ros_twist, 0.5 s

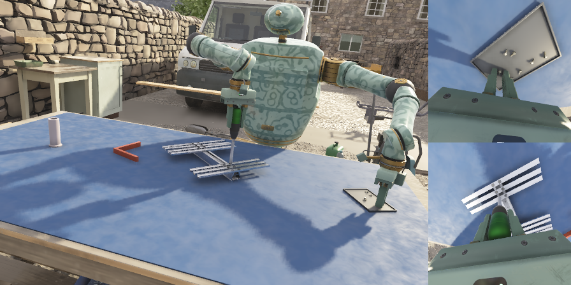R 563 -48 186, 1 0 -100, 62 -78 0, 34. L 564 451 17, 0 0 -100, -95 33 0, 13. Base. Camera 1591 231 457, -90 -31 -31, -35 93 9

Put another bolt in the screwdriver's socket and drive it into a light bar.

right_twist: {linear: {x: 0.000, y: 0.000, z: 0.000}, angular: {x: 0.00, y: 0.00, z: 0.00}}
right_gripper: {position: 0.024}
left_twist: {linear: {x: 0.004, y: 0.012, z: -0.005}, angular: {x: 0.00, y: 0.00, z: 0.00}}
left_gripper: {position: 0.013}
cmd_vel: {linear: {x: 0.000, y: 0.000}, angular: {z: 0.000}}
